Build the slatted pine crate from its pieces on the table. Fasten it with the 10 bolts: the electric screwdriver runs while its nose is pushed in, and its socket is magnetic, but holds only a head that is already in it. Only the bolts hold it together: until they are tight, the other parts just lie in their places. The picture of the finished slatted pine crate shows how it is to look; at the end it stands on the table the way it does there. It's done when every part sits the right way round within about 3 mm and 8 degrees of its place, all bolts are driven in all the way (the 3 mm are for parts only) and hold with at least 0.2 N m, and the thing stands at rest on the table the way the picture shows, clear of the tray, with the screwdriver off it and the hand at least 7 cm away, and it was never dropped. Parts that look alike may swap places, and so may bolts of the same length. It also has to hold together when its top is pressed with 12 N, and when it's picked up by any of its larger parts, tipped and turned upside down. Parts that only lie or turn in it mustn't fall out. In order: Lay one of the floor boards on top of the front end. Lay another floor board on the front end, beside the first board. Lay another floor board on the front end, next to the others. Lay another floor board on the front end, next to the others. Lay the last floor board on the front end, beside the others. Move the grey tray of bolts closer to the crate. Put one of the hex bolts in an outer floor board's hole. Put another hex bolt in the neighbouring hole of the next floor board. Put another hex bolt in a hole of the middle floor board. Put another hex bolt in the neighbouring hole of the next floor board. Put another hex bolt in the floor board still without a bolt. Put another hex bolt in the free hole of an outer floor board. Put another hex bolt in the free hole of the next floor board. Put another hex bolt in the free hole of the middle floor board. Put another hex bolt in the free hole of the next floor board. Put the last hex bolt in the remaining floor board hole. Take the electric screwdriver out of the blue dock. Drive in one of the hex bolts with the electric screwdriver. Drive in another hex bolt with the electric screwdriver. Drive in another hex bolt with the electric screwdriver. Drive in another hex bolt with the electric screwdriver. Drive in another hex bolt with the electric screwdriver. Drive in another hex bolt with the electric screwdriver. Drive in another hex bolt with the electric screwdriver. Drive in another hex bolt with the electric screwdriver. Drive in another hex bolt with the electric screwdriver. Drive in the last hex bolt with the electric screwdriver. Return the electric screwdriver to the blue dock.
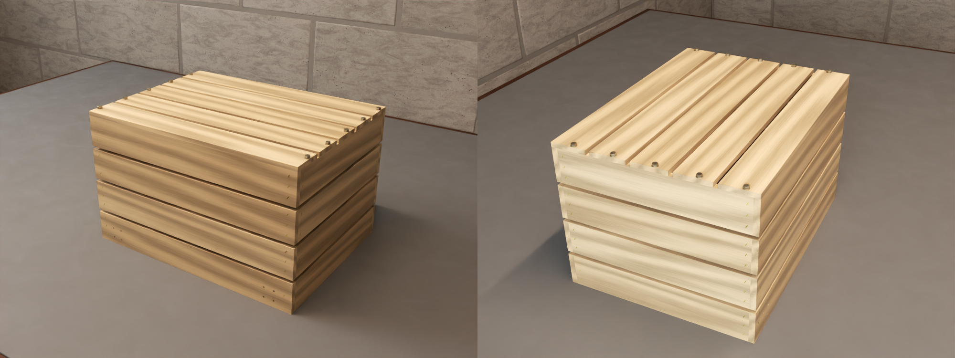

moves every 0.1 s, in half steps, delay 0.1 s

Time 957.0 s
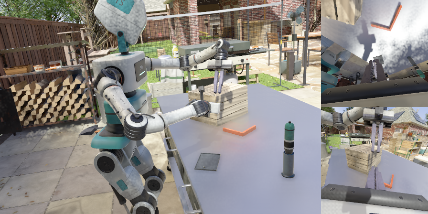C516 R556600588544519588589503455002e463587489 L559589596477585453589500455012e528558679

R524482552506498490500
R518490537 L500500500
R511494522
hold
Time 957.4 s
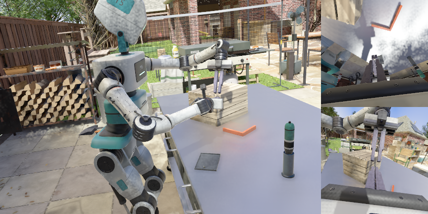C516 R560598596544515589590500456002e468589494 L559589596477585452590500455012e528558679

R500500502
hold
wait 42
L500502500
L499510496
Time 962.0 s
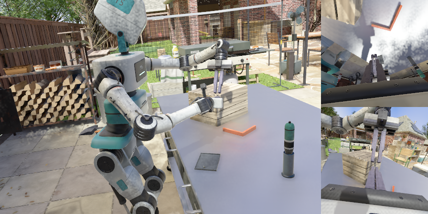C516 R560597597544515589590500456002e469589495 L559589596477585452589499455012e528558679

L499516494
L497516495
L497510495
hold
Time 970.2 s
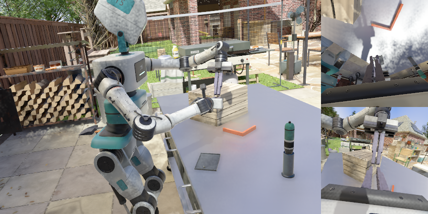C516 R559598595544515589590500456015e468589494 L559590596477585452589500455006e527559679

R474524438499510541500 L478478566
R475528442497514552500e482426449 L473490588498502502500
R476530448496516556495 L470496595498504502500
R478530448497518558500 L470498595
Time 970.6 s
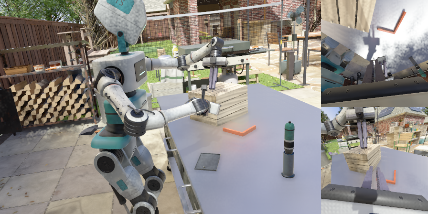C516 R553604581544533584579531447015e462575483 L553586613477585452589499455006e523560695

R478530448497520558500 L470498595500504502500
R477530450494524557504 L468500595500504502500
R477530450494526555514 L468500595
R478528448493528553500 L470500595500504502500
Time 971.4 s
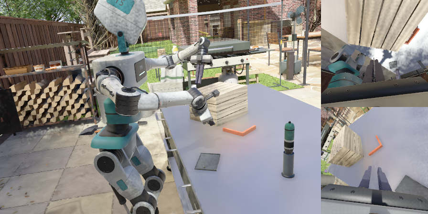C516 R544616559534569564512564424023e459557477 L540587652475584452588499452006e504560722

R478528446490540545500 L489544533
R480528445489544543500 L495546515
R478526446486544540500 L499536504
R476524448486546538500 L500520500
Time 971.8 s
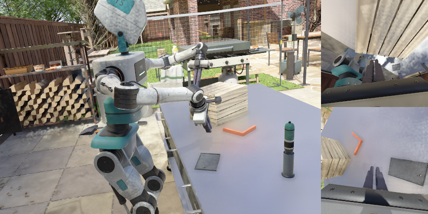C516 R538622547526584548467555423009e458552476 L538595658474584453587499451006e496561728

R478526448485548534500
R478526446483548533500
R476524446482550531500e513480505
R478524446481552527500 Le502502498
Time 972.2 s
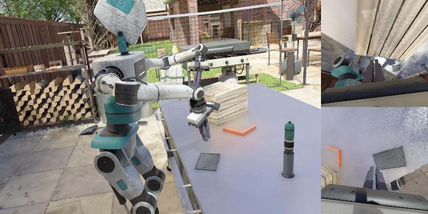C516 R532628534516595527425530441009e460547477 L538597658474584453587499451006e495560729

R476526446479552525500e514488507
R476528446479552523500
R478526448478550519500 L500498500500502500500
R480540455481542517500 L500500500
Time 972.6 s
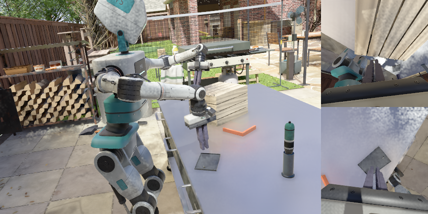C516 R527634522506600507404508472009e463546479 L538597658474584453587499451006e496561728

R484552467486530511500
R492550481491518506500
R497538495
R500522500
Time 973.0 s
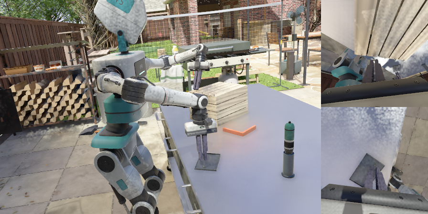C516 R525643517501600499401501487009e466548480 L538597658474584453587499451006e496561728

R500508500500500500500
hold
hold
hold
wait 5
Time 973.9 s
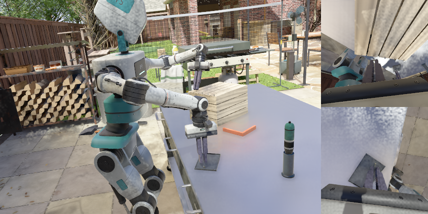C516 R525645517501600499401501487009e466549480 L538597658474584453587499451006e496561728

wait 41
L500504500
L500508498
L500510498
L500510500
L500510500
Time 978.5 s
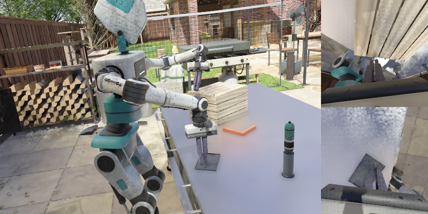C516 R525645517501600499401501487009e466549480 L538598658474584453587499451006e496562728

L500510500
L500510500
L500508500
L500508500
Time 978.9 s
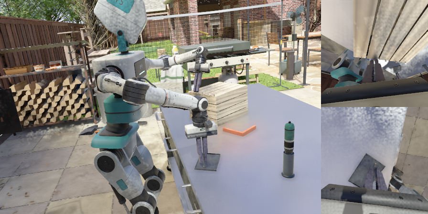C516 R525645517501600499401501487009e466549480 L538600658474584453587499451006e495562728

L500510500
L498512500
hold
L498512502
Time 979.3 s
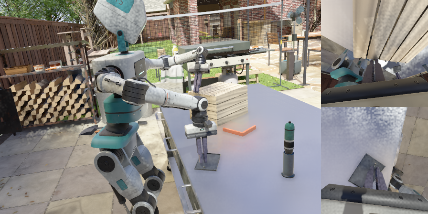C516 R525645517501600499401501487009e466549480 L538601658474584452587499451006e495562729

L500510502500500502500
hold
L500510498
hold
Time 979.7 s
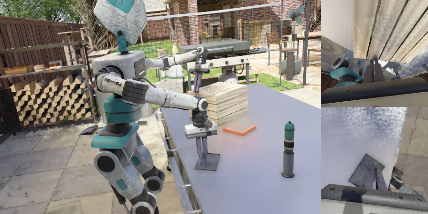C516 R525645517501600499401501487009e466549480 L538601658474584452587499451006e495562729

hold
L498508500
hold
hold
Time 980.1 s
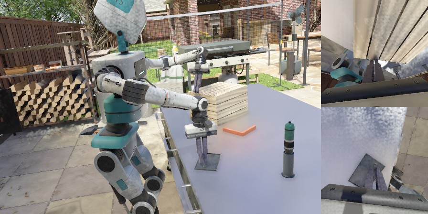C516 R525645517501600499401501487009e466549480 L538601658474584452587499451006e495562729

hold
hold
hold
Le502514498
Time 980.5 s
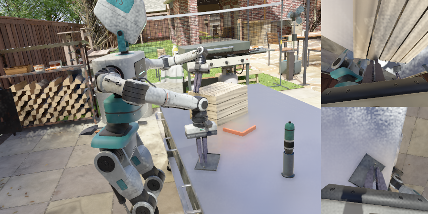C516 R525645517501600499401501487009e466549480 L538601658474584452587499451006e495562729

Re502492502
Le500506498
hold
hold
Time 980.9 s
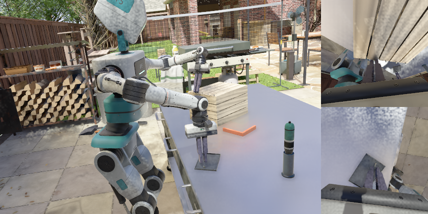C516 R525644517501600499401501487009e467549480 L538601658474584452587499451006e495563728

hold
hold
hold
hold
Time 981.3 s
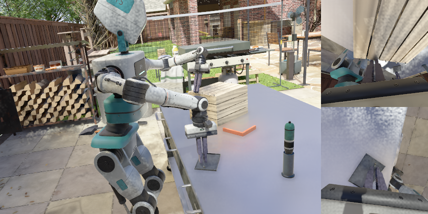C516 R525645517501600499401501487009e467549480 L538601658474584452587499451006e495564728

hold
hold
hold
hold
hold
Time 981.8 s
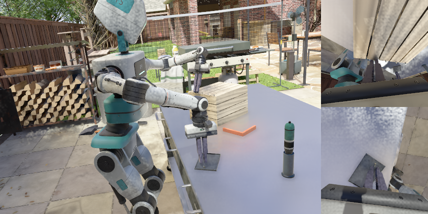C516 R525645517501600499401501487009e467549480 L538601658474584452587499451006e495564728

hold
hold
hold
hold
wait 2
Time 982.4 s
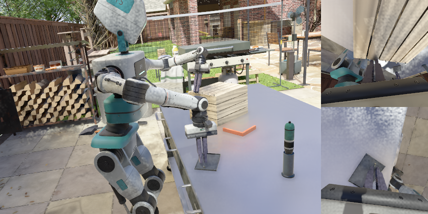C516 R525645517501600499401501487009e467549480 L538601658474584452587499451006e495564728

hold
hold
hold
hold
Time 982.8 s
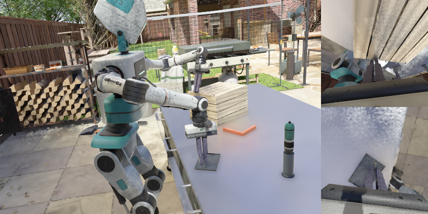C516 R525645517501600499401501487009e467549480 L538601658474584452587499451006e495564728

hold
hold
hold
hold
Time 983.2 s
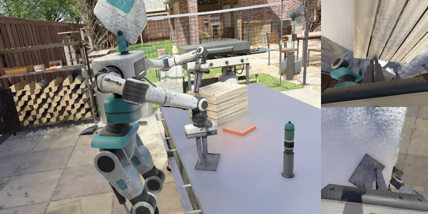C516 R525645517501600499401501487009e467549480 L538601658474584452587499451006e495564728

hold
hold
hold
hold
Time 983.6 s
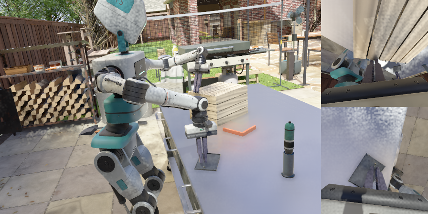C516 R525645517501600499401501487009e467549480 L538601658474584452587499451006e495564728

hold
hold
hold
hold
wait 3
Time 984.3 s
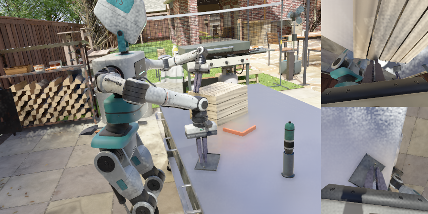C516 R525645517501600499401501487009e467549480 L538601658474584452587499451006e495564728

hold
hold
hold
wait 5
R500504500
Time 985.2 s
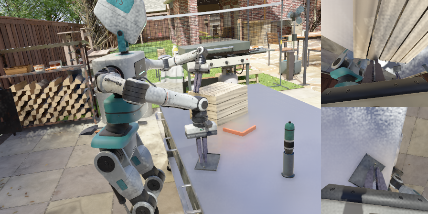C516 R525645517501600499401501487009e467549480 L538601658474584452587499451006e495564728

R500514498 L500506498
R500520498500502500500 L500504498
R502518500
R502514500
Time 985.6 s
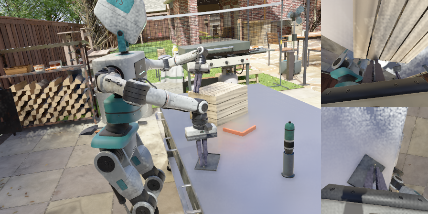C516 R525648517501600499401501488009e467550481 L538601658474584452587499451006e495564728

R500512500
R500510500
hold
hold
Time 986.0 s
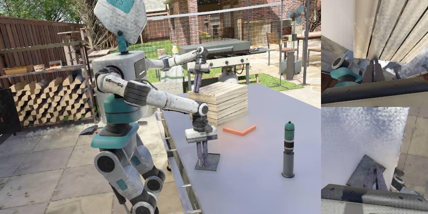C516 R525650517501600499401501488009e467551481 L538601658474584452587499451006e495564728

hold
R500502500500500500491 L500504498500500500514
L500504498500500500506
hold
hold
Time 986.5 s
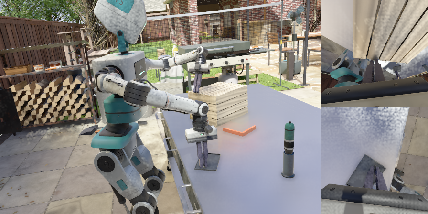C516 R525650517501600499401501488002e467551481 L538601658474584452587499451020e495564728

L500500500
hold
hold
hold
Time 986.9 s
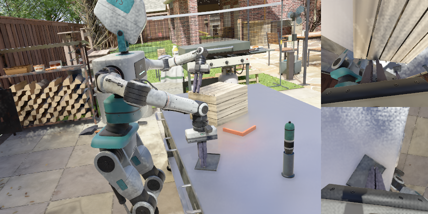C516 R525650517501600499401501488002e467551481 L538601658474584452587499451012e495564728

hold
hold
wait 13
R500500500 L500498500
R500484502502498500500 L501482496
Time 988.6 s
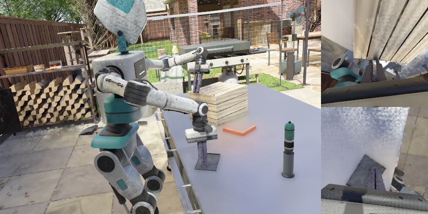C516 R525650517501600499401501488002e467551481 L538601658474584452587499451012e495564728

R503464505504494499500 L505466487
R511454520509478494500 L516462460500498500500
R517454537517460486500 L529466430
R522460551520450481500e479490490 L538472412502498500500
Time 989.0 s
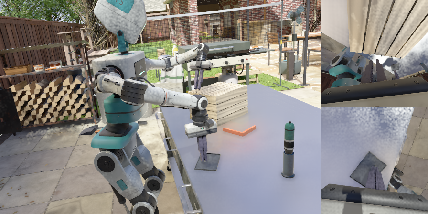C516 R527641521506600507404508472002e464549479 L542594650474584452588499452012e503564722

R524468552522448479500 L538474405502498500500e568500427
R524474554521448477500e486504493 L538476403500496500500
R522474552521448475500 L538476403
R524468554518450471500 L538472405500496498500
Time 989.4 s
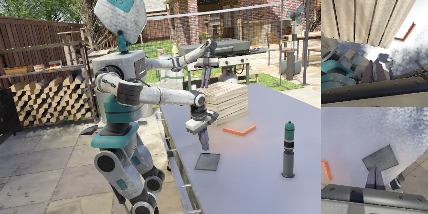C516 R533634533516595527426530440002e461549477 L551588628475584453588500453012e517562705

R520474553518450469500 L536478406
R524470552517450465500 L538478405500498498500
R522470551514452464500 L539480407500496498500
R522468551514454462500 L525498419
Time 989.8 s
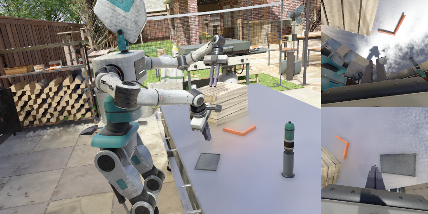C516 R537628543524587544458550424002e459551477 L558583610475585453589500454012e524559691

R522468552513456458500 L512520434
R522468552511458457500 L503528456
R522468551508460455500 L497528476
R522468551508462453500 L495518489
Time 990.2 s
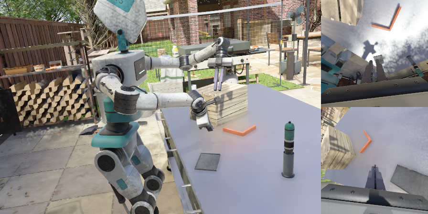C516 R542620556533571562508564423002e458557477 L560587597477585452590500455012e527558678

R522468551509464451500
R521466549509466447500
R521466549506468445500
R522466551504472446500
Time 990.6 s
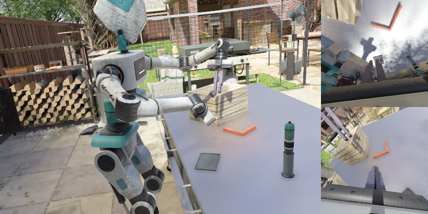C516 R547614566539555574546558433002e458562478 L559588596477585452590499456012e527559678

R522466551504474446500
R521466549504476444500
R521466549503480442500e506556519
R522464552503484440500
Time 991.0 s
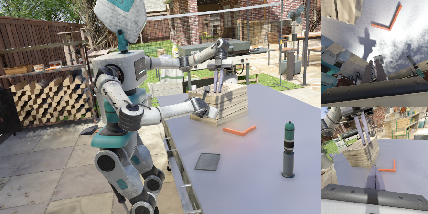C516 R552605578543533584580529448002e460576482 L559588596477585452590499456012e527559678

R524464560503484442500
R527468564503488456500
R528478561502494473500
R525486550501498487500
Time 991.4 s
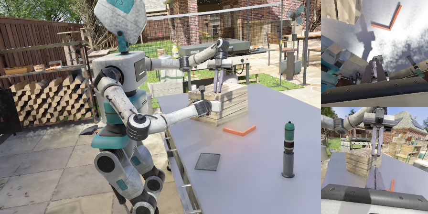C516 R557599590543517588590503456002e463586489 L559588596477585452590499456012e528559678

R516492535
R508496519 L500500500
hold
R500500500500500498500
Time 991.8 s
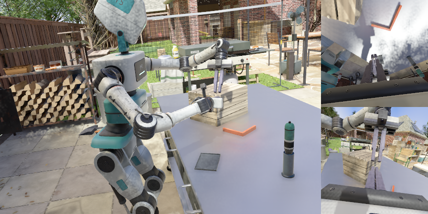C516 R560597597543516589590500456002e469587494 L559588596477585452590499456012e527560678

hold
hold
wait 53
L500502498
L497512495
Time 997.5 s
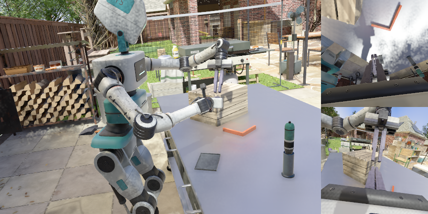C516 R560597597544515589590499456002e469587494 L559588596477585452590499456012e527560678

L494520491
L496518491
L497510495
L497506497
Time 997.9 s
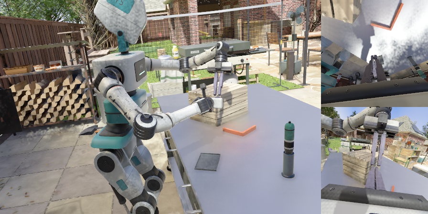C516 R560597597544515589590499456002e469587494 L559592595477585452590499456012e527561678

hold
L500500500
L500498500500500500488
hold
L500500500
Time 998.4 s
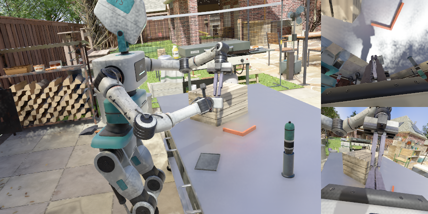C516 R560597597544515589590499456002e469587494 L558592595477585452590499456012e527562678

hold
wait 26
R500500500500500500514
hold
hold
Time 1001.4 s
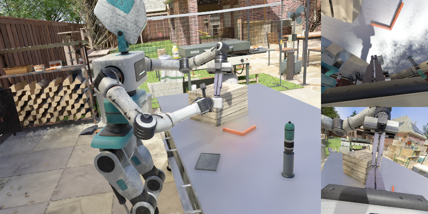C516 R560597597544515589590499456002e469587494 L558592595477585452590499456006e527562678

hold
hold
hold
R496500493 L500492502
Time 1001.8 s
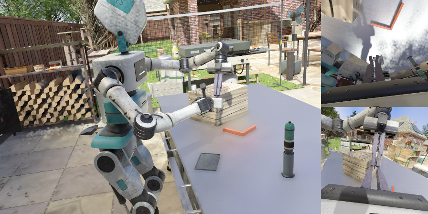C516 R560597597544515589590499456016e469587494 L558592595477585452590499456006e527562678

R487502476 L497474505
R479500453495504503500 L491466523
R474496428485510507500 L479474554
R472490412477514509500 L471486580500502500500
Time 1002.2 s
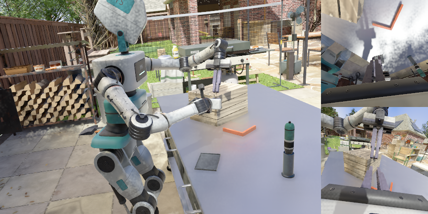C516 R557597589545519587589499454016e465586490 L557587598477585452590499456006e527560680

R475484405472516510500 L467496591
R476482403468518513500 L465500592
R476482401466520514500e452402459 L465500592500504502500
R474480401466520514500 L466500594
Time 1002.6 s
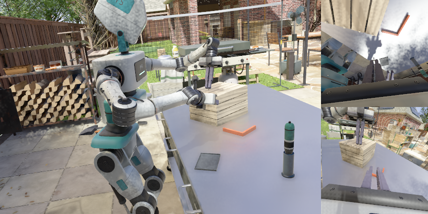C516 R551594568554541573582495443016e455566477 L550586618477585452589498455006e521562697

R474480401466520514500 L466500594
R474480401464520514500 L466502594498504502500
R471480400465520516500 L466502594
R473480397467522516500 L465500592
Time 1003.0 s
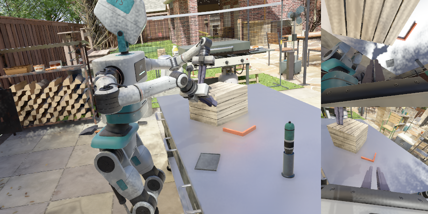C516 R544588543559566547571485432016e441550471 L541586641476584452588499453006e507562718

R473478397466522514500 L465498592502502502500
R471476398466520514500 L467502589500504502500
R471476398467520516500 L469512583
R471476398465520516500 L474524567
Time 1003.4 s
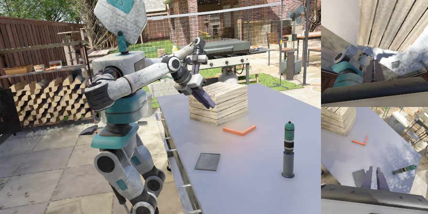C516 R539584523558578523563475426016e437547470 L534587659475584452588499452006e497560728

R471476400464520514500e500480502 L483538545
R473476406468518513500 L491544523
R476478419474516512500 L496540509502502500500
R480484437478512511500 L498526502
